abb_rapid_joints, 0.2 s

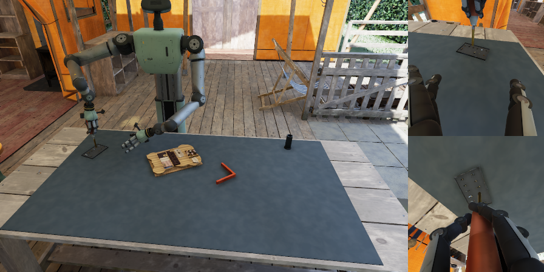R joints 52 69 -71 109 -78 -26 74, 434 -403 162, 8 -11 -99, 61 79 -4, 27, tips 0 -14 143, 23 -4 145, 0 31 146, -23 -1 145. L joints 17 8 -43 71 -52 -4 92, 420 -177 89, 0 -91 -42, -100 0 0, 126, tips 0 76 145, 23 -102 130, 0 -74 147, -23 -102 129. Torso joints 865. Base. Camera 1810 429 987, -85 -7 -52, -8 100 0
T_ROB_R: MoveAbsJ [51.6,68.6,-70.5,109.2,-78.0,-26.1,73.7], vmax, fine, tool0;
T_ROB_R: g_MoveTo 27.4;
T_ROB_R: Set_thumb [0.0,-14.2,143.4];
T_ROB_R: Set_index [23.0,-4.3,145.4];
T_ROB_R: Set_middle [0.0,30.9,146.2];
T_ROB_R: Set_ring [-23.0,-0.7,145.4];
T_ROB_L: MoveAbsJ [17.4,8.2,-42.9,71.0,-51.8,-4.1,92.3], vmax, fine, tool0;
T_ROB_L: g_MoveTo 126.1;
T_ROB_L: Set_thumb [0.0,76.2,145.3];
T_ROB_L: Set_index [23.0,-101.8,129.9];
T_ROB_L: Set_middle [0.0,-73.9,146.8];
T_ROB_L: Set_ring [-23.0,-102.5,129.0];
Set_torso [865.4];
Set_base [0.0,0.0,0.0];

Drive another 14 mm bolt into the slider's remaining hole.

T_ROB_R: MoveAbsJ [51.0,67.3,-71.2,109.0,-78.3,-28.5,76.6], vmax, fine, tool0;
T_ROB_R: g_MoveTo 12.0;
T_ROB_R: Set_thumb [0.0,6.3,133.2];
T_ROB_R: Set_index [23.0,-4.9,145.0];
T_ROB_R: Set_middle [0.0,-2.4,133.9];
T_ROB_R: Set_ring [-23.0,-2.0,145.0];
T_ROB_L: MoveAbsJ [17.3,8.2,-42.9,71.0,-51.8,-4.1,92.3], vmax, fine, tool0;
T_ROB_L: Set_thumb [0.0,76.1,145.4];
T_ROB_L: Set_index [23.0,-103.3,128.3];
T_ROB_L: Set_middle [0.0,-73.8,146.8];
Set_base [0.1,0.1,0.0];
